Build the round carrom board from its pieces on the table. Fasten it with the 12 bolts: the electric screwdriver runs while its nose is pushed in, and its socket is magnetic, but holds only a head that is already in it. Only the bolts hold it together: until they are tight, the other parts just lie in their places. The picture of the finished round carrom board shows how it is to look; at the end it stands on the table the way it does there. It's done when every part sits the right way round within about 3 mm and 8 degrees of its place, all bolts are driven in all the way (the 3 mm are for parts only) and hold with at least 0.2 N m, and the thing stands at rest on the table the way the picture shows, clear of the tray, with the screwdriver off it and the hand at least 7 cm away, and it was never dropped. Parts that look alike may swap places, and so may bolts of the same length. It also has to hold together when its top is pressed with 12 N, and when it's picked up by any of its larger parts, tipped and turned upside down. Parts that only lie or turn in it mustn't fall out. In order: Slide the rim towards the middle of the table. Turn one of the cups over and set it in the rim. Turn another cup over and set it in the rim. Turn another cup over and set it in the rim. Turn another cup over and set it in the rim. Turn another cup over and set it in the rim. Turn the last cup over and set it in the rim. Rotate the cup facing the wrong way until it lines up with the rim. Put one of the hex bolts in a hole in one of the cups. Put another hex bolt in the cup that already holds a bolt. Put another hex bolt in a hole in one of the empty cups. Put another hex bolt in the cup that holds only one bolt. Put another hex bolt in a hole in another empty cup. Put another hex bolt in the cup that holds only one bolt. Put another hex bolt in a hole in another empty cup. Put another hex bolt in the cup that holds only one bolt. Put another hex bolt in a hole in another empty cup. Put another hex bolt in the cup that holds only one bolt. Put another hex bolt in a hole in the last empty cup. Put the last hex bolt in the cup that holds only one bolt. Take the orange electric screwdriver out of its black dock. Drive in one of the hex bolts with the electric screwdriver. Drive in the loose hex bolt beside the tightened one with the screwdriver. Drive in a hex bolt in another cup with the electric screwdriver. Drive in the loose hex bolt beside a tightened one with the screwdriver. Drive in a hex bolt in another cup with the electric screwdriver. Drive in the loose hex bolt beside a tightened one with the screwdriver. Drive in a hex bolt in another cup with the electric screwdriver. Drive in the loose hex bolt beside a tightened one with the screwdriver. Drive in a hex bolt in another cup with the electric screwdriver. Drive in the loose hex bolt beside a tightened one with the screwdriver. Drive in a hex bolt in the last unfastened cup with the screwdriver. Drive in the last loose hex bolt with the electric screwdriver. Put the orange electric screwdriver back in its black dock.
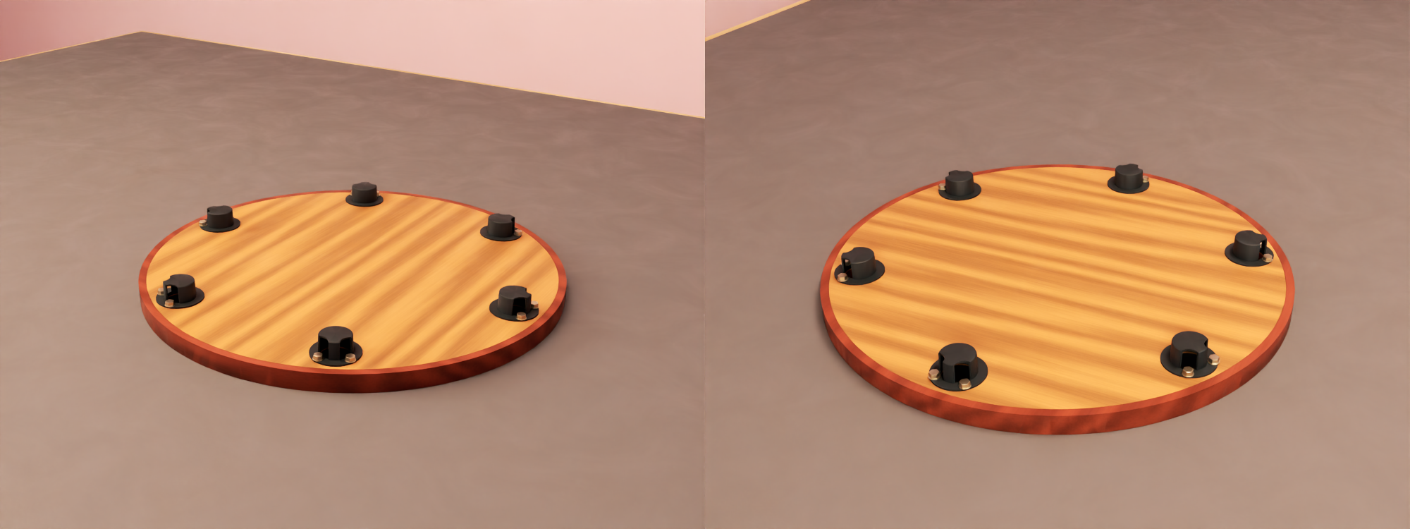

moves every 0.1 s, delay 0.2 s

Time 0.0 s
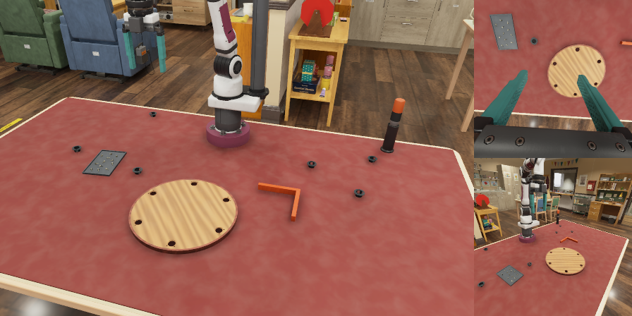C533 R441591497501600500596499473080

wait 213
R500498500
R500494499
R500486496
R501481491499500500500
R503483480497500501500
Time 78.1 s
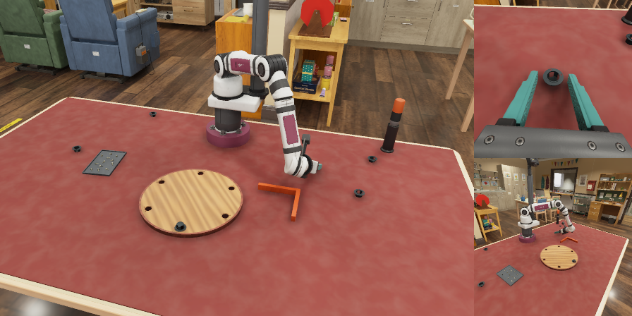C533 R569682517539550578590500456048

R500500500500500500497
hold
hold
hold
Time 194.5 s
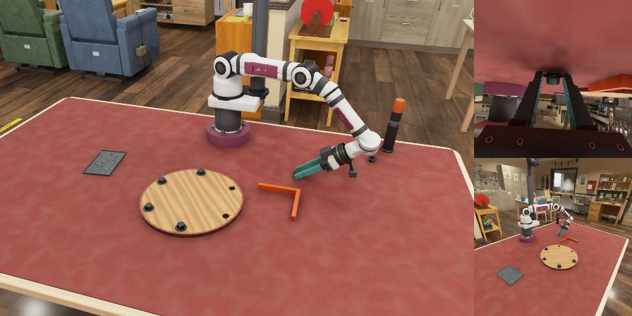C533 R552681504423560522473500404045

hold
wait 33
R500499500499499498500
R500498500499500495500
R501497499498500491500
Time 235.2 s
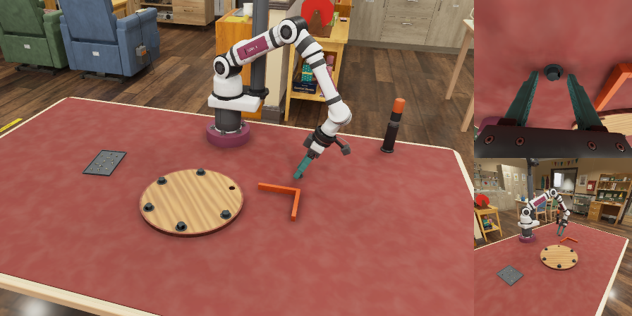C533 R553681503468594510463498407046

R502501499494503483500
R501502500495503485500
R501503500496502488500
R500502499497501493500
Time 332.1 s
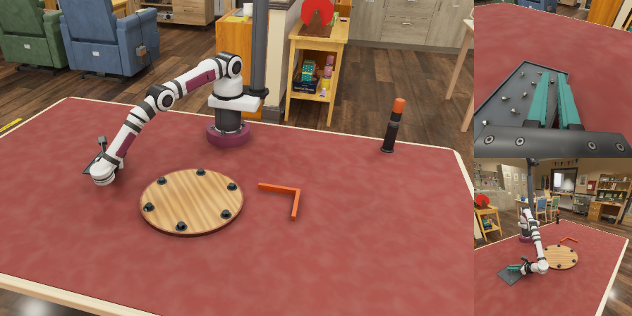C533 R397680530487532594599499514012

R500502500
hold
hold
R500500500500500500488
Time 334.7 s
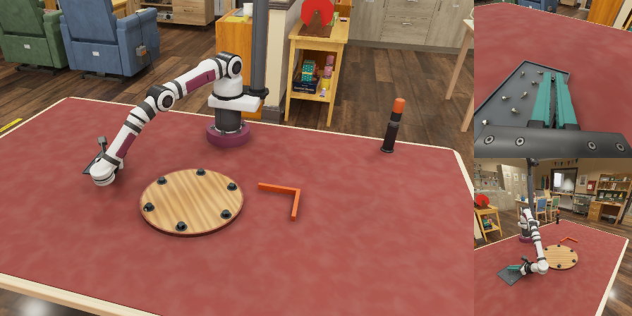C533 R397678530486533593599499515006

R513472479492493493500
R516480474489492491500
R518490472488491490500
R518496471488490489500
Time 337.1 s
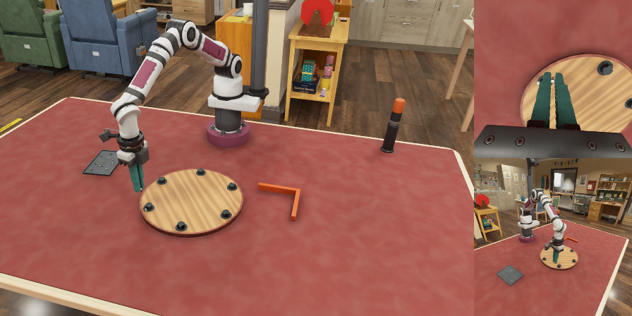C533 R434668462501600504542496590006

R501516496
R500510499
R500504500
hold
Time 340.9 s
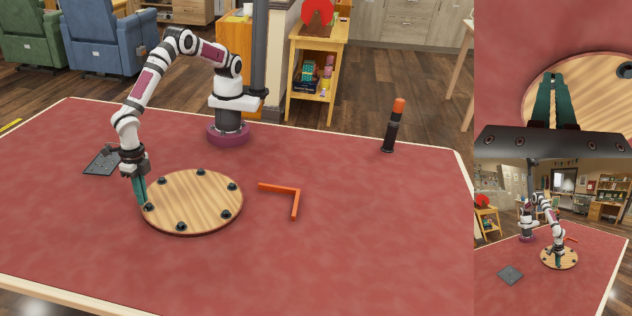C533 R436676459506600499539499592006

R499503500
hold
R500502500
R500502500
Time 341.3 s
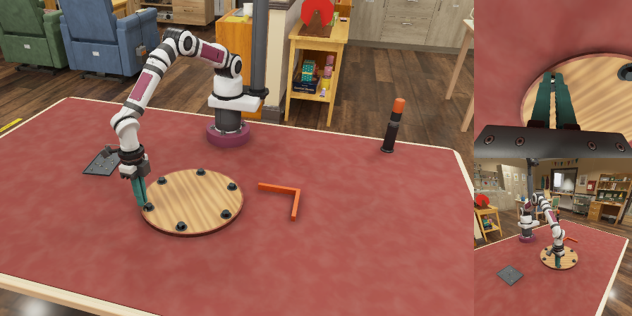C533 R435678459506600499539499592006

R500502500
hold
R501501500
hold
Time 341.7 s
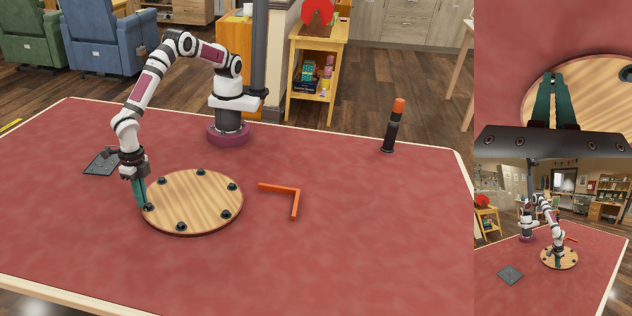C533 R435678459506600499539499592006

R501501499
R501500499
hold
R501500500
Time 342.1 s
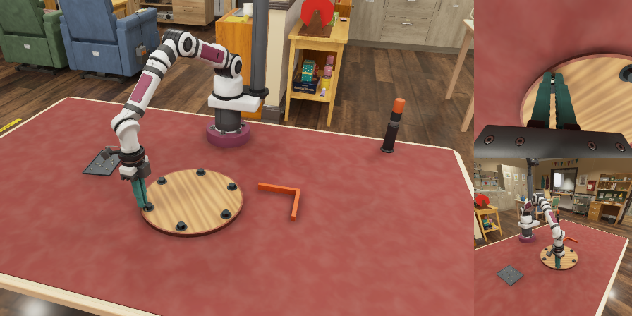C533 R436679459506600499539499592006

R500501500
R500502500
hold
hold
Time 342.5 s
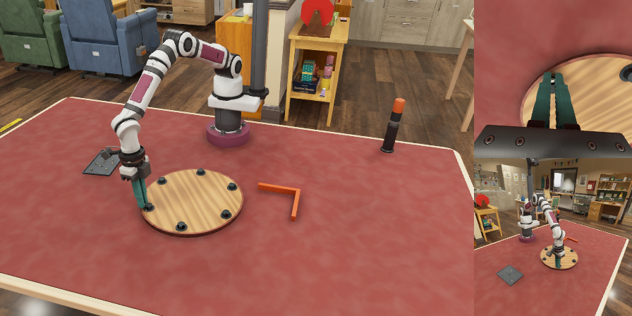C533 R436679459506600499539499592006

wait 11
R499500500
R499501500
hold
R500501499
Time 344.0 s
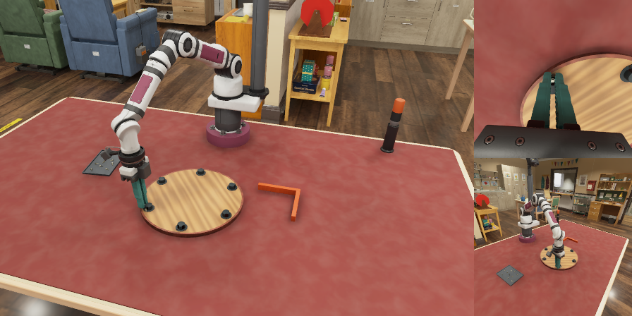C533 R435679459506600499539499592006

hold
R501501500
hold
R501501501
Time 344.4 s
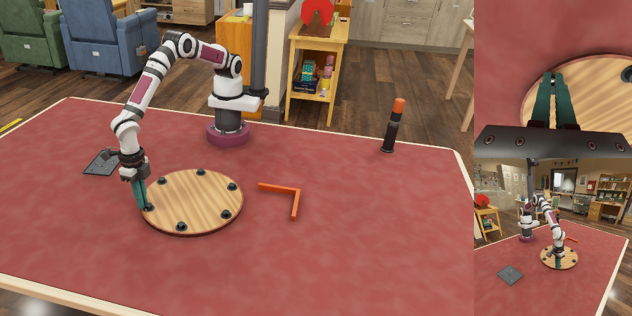C533 R435679459506600499539499592006

hold
R500501500
hold
hold
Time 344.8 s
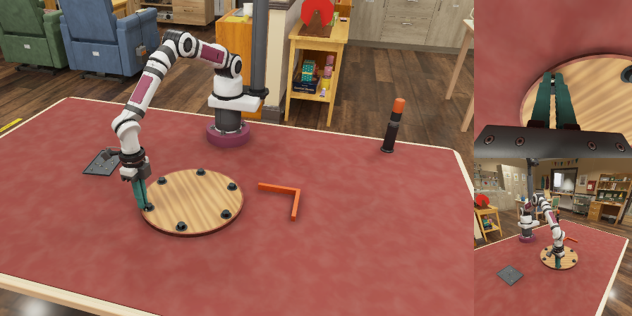C533 R436679459505600498539499592006

R500500500
hold
hold
hold
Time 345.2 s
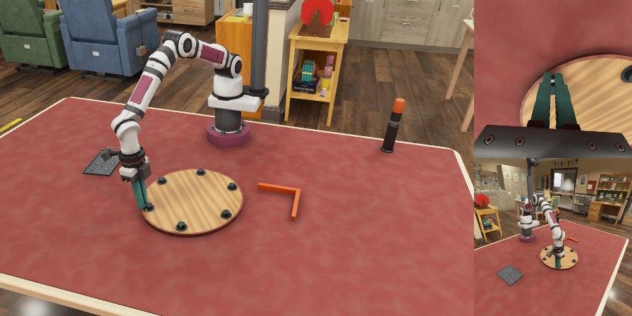C533 R436679459506600499539499592006

hold
hold
R500500500500499500514
R500500500500499500506
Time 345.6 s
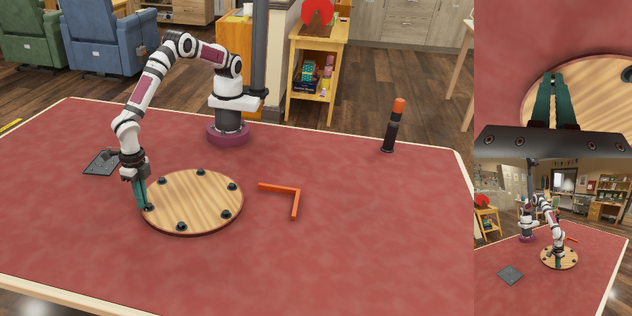C533 R436679459506600499539499592006

R500500500500500500500
hold
hold
hold
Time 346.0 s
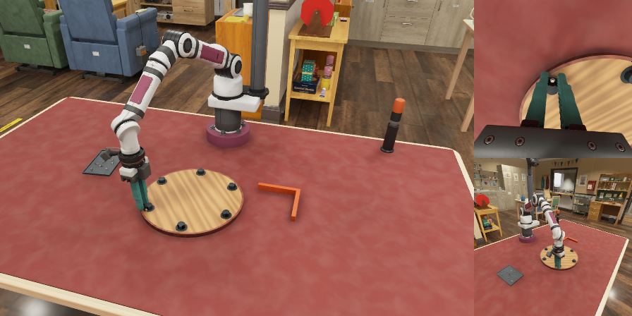C533 R436679459506600499538499592012

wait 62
R500499500
R499497500
R498492501
R498483501
R497475503501500502500
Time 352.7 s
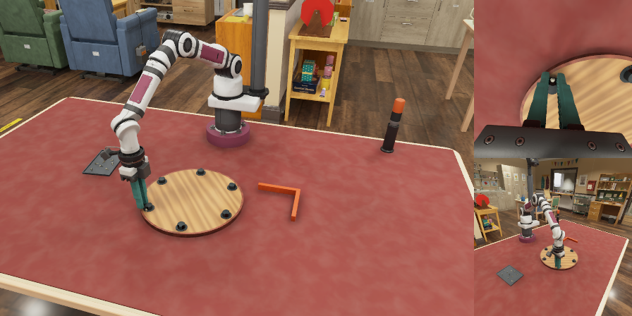C533 R435678459506600499538499592012

R493471509502500504500
R489474517504501507500
R483482526506502512500
R479490532508502515500
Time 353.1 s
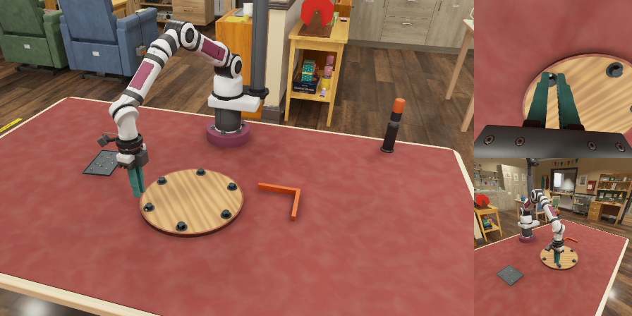C533 R432667463500600501539499592012

R478495535509502517500
R477497537509502517500
R476498538509502517500
R475500539509502518500
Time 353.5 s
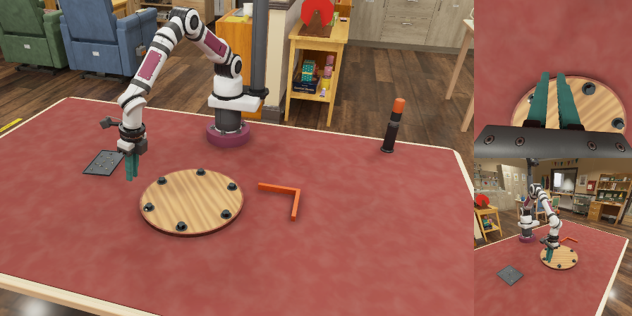C533 R424664477479597512542498591012

R476500539510502518500
R477499540510502518500
R477499539509502518500
R477500537509502518500
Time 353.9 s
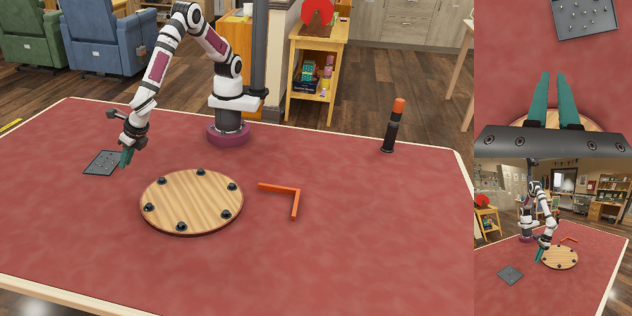C533 R415664491459588523544497590012

R477501537509502518500
R477500538509502518500
R477499539509502518500
R477501538510502518500
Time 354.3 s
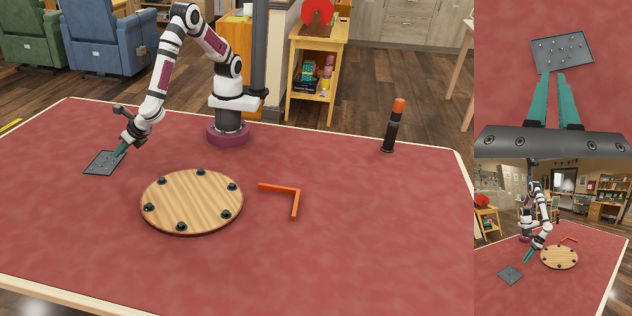C533 R405664509438570535548498588012

R477507538509502518500
R478514537509502518500
R479522535508502517500
R482527530507501514500
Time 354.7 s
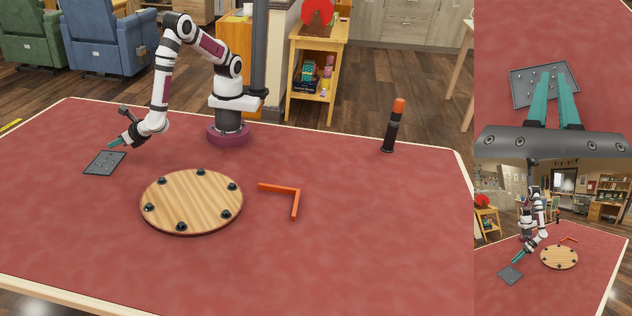C533 R396667525425549545550498586012

R487527521505501510500
R493522512503500506500
R497516506501500503500
R500510502
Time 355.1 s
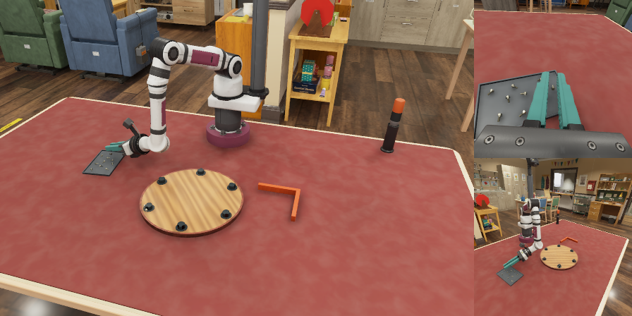C533 R390677534420533549552499585012

R500505500
hold
hold
hold
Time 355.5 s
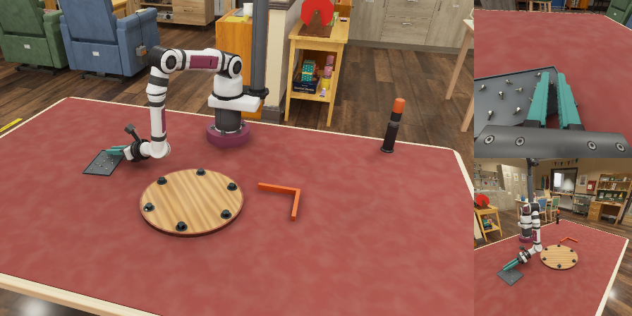C533 R390679534419533549552500585012

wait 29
R500501499
R501503499
R501503499
R501503500
R500503500
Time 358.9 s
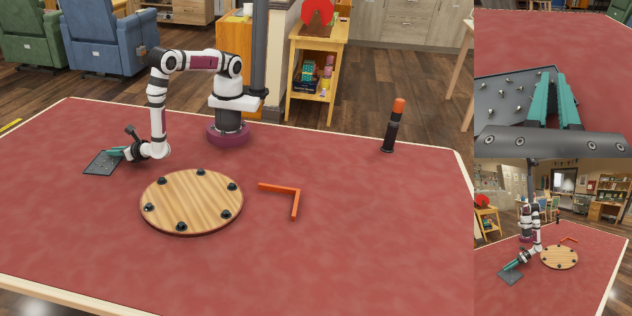C533 R390680534419533549552500585012

R500503500
R500502500
hold
hold
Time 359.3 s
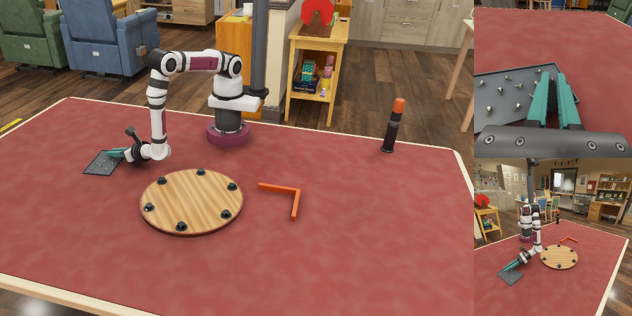C533 R390681534419532549552500585012

R500500500500500500488
hold
hold
hold
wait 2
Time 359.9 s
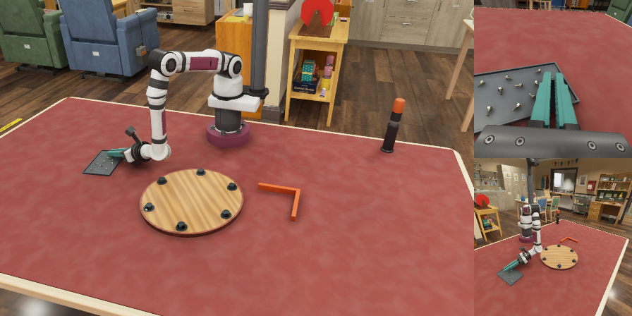C533 R390681534419532549552500585006

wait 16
R500497500
R501492500
R506481498498501498500
R513473495497502495500
R524471492494504491500
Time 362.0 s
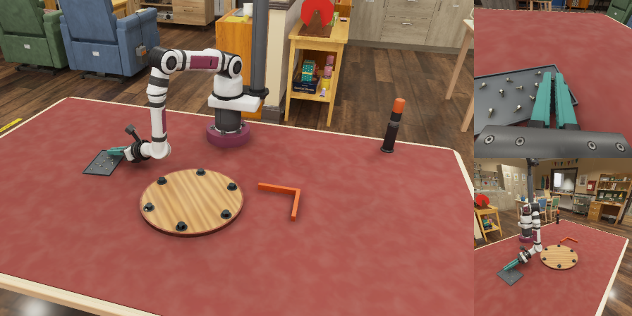C533 R391677534420534549552500585006

R532475490491505488500
R538484487490506486500
R540493486489506484500
R541498487489506483500
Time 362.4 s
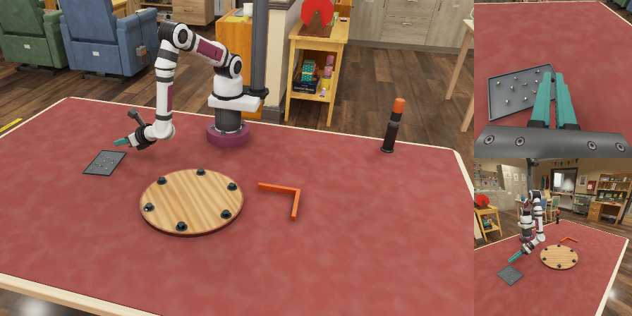C533 R403667529428551548557502582006

R540499489488506483500
R540500489488506483500
R540501487488506483500
R541501487489506483500
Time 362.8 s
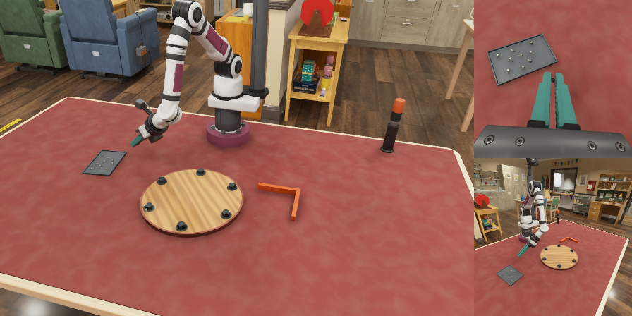C533 R418666524443570543562502578006

R541501487489506483500
R541501486488506483500
R540502486488507483500
R541502486488506483500
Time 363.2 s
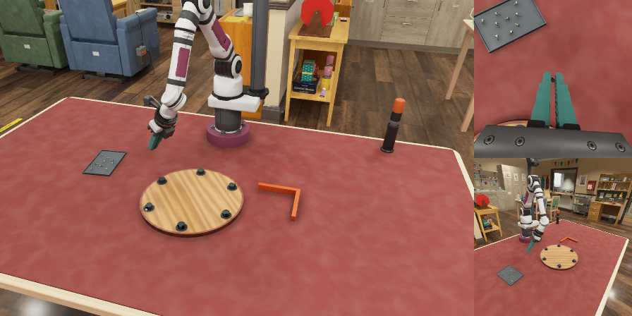C533 R437667518466588532569500572006

R542502487488506483500
R542501488488506483500
R541501488488506483500
R540503487488505483500
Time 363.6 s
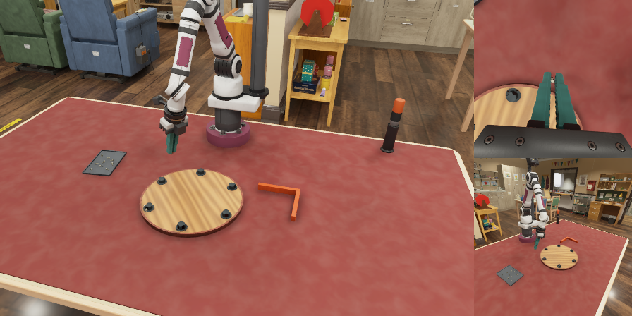C533 R453667512489598518575496566006

R538508487489505484500
R530516490491504487500
R521521493494503491500
R511519496496502495500
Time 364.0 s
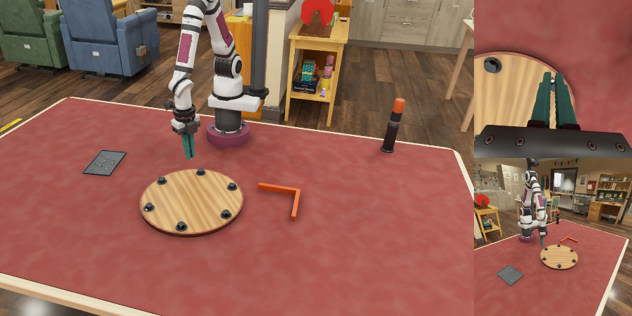C533 R468670507509600504578491562006

R505514499
hold
hold
R500500500
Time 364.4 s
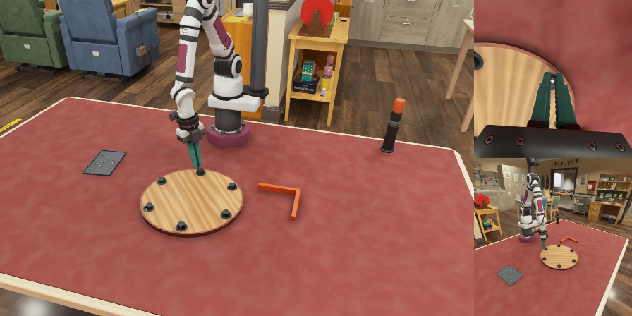C533 R471676506513599500578489561006

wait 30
R500501500
R500503500
R500504500
R500503499
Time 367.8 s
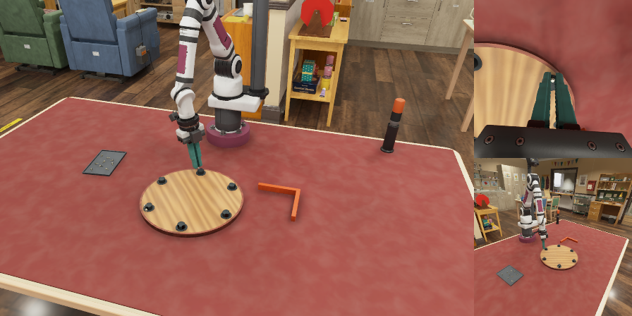C533 R471677506513599500578489561006

R500502499
R500502500
hold
R500501500
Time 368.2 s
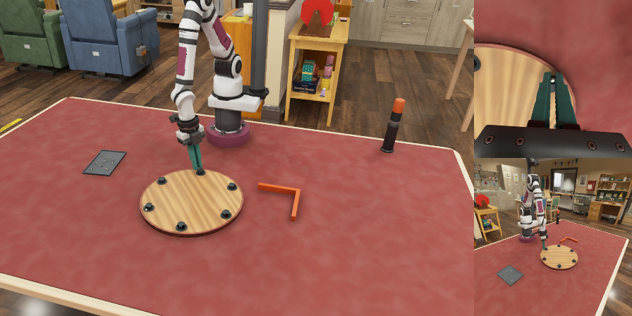C533 R471678506513599500578490561006

R500501499
hold
hold
R501500499
hold
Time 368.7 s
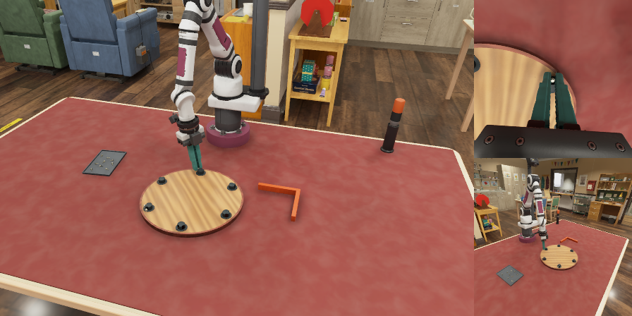C533 R471678505513599500578490561006

hold
hold
R500501499
hold
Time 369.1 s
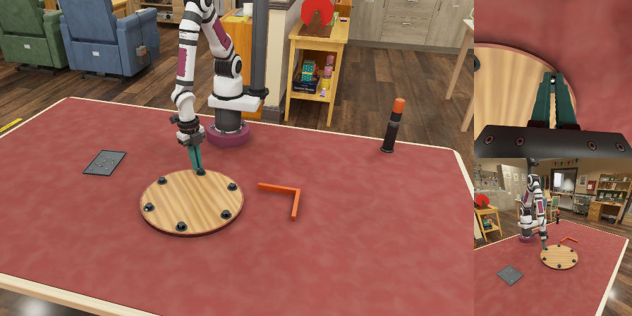C533 R472678505513599500578490561006

R500501500
R500501500
hold
hold
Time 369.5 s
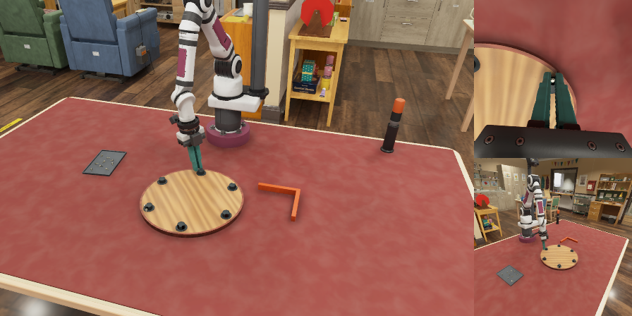C533 R472679505513599500578490561006

hold
hold
hold
hold
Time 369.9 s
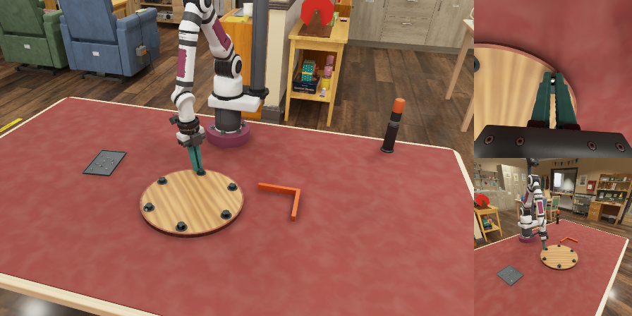C533 R472679505513599500578490561006

hold
hold
hold
hold
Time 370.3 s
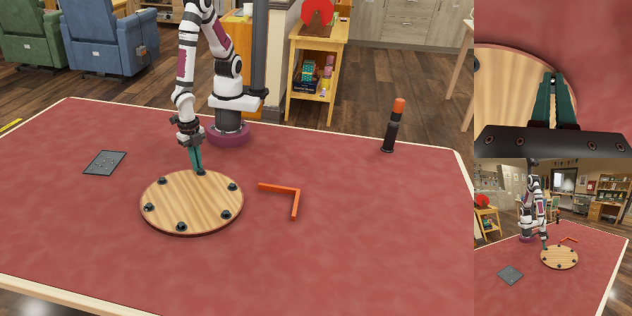C533 R472679505513599500578490561006

hold
hold
hold
hold
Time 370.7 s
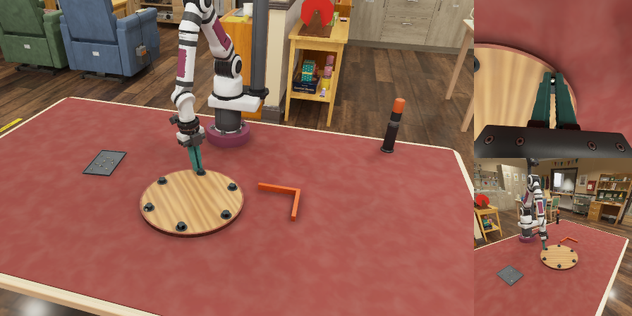C533 R472679505513599500578490561006

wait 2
R500501500
hold
R500501499
R501501499
hold
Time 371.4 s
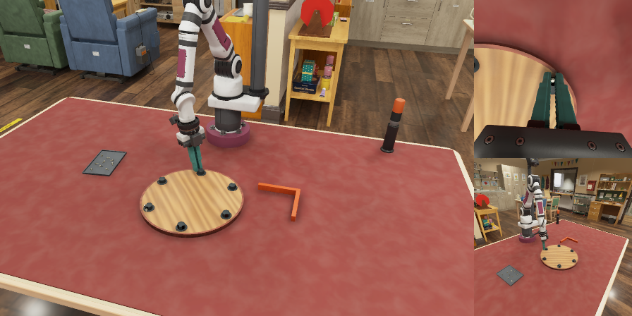C533 R472679505513599500578490561006

hold
R501501500
R501502500
hold
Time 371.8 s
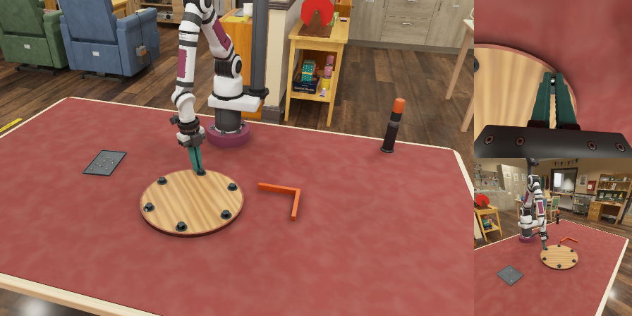C533 R472679505513599500578490561006

hold
hold
hold
hold
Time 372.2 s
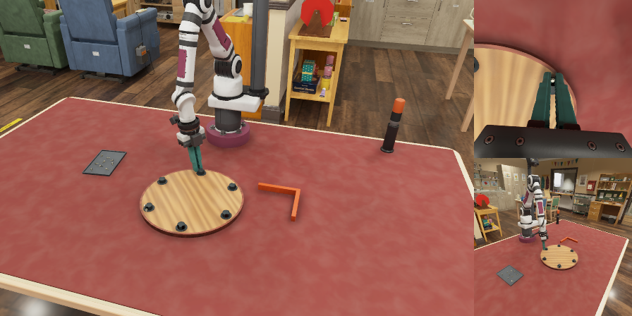C533 R472679505513599500578490561006

hold
hold
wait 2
R501501499500500499515
R501501499500500499506
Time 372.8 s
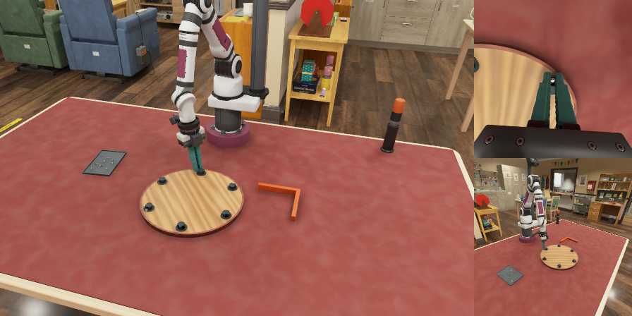C533 R472679505513599500578490561006

hold
hold
hold
hold
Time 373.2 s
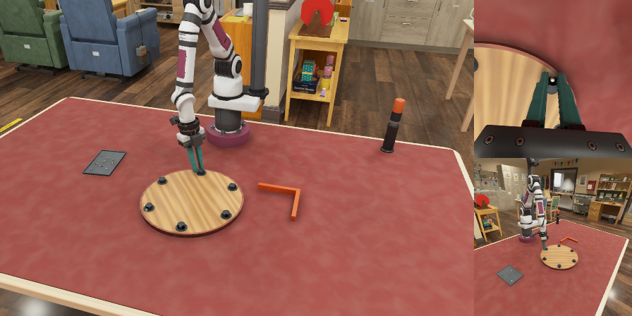C533 R472679505514599500578489561012

hold
hold
hold
hold
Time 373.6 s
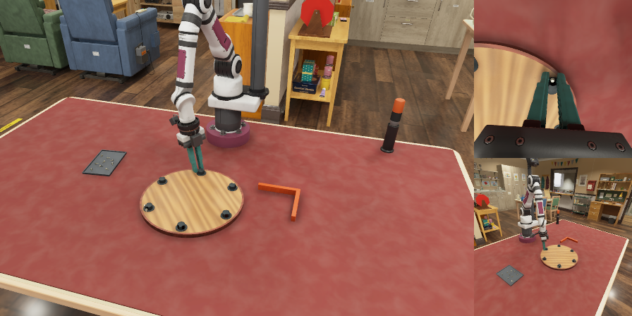C533 R472679505514599500578489561012

hold
hold
hold
hold
